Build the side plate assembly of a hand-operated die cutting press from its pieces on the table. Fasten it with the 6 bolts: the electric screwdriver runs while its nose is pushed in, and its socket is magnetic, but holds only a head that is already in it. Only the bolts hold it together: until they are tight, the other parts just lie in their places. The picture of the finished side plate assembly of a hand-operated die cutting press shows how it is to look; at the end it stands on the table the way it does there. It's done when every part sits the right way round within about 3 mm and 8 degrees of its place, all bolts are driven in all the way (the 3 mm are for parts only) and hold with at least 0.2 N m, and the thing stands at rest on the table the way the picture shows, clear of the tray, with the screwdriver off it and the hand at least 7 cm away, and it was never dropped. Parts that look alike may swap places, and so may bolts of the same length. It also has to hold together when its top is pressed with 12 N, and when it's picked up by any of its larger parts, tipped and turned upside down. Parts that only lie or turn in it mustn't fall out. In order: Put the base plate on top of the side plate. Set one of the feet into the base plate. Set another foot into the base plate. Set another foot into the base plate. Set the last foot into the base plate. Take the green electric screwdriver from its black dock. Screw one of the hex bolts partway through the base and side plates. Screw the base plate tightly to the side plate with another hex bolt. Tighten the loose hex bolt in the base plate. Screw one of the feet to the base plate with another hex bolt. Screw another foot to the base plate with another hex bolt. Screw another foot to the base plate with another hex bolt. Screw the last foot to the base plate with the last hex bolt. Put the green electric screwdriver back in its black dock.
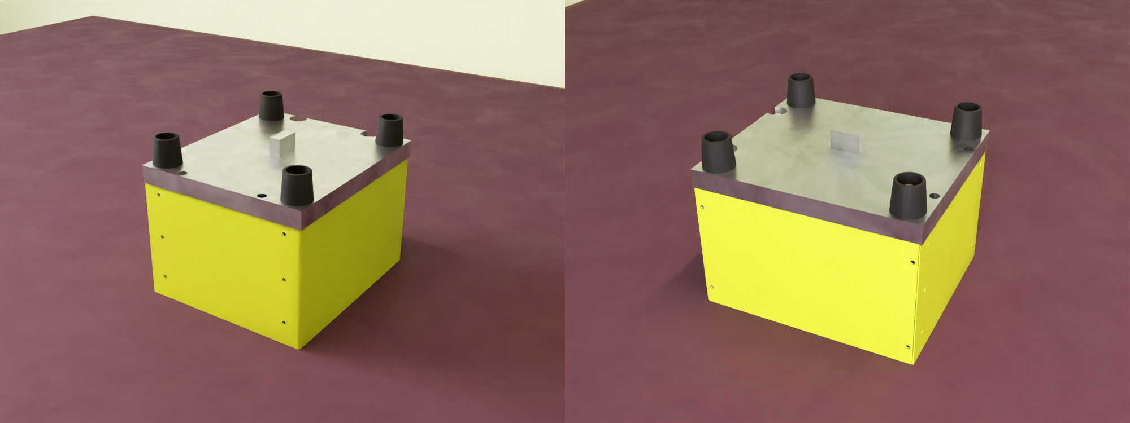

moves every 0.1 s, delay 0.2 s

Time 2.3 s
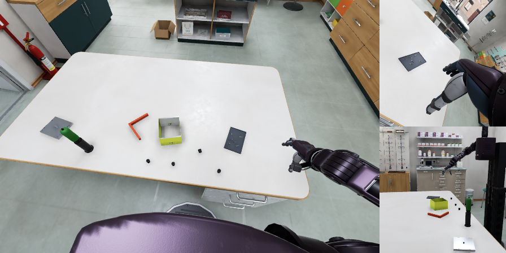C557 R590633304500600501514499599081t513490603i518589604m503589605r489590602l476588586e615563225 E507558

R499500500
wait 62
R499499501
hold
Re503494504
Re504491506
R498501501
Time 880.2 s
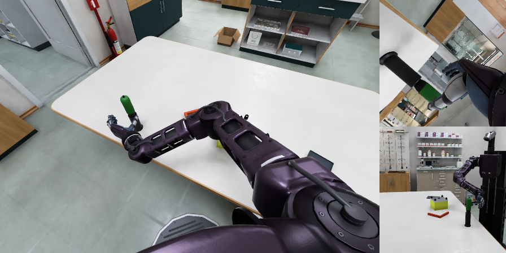C553 R435620350493509599401510493076t512495604i518583605m503583605r490584602l476583588e519582318 E482554

hold
hold
hold
hold
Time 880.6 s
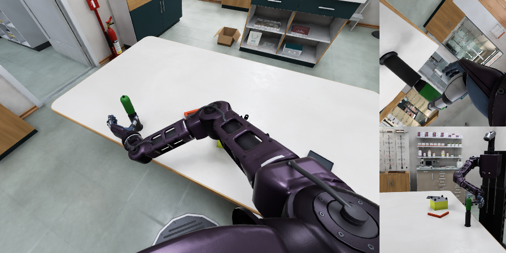C553 R435620350494509599401511493076t512495604i518583605m503583605r490584602l476583588e519582318 E482554

done
